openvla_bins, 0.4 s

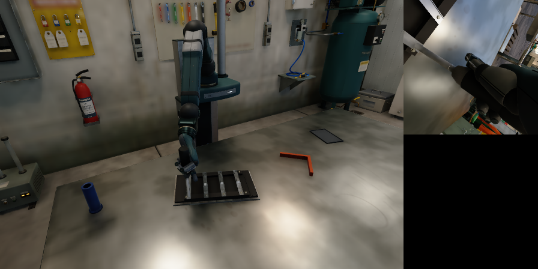R -93 134 710, -65 71 -26, 74 52 -43, 0, tips 66 96 77, 21 32 73, 5 31 69. Base. Camera 600, -5 -88 -47

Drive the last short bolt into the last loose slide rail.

128 128 128 128 128 128 0 128 128 128 128 128 128 128 128 128 128 128 128
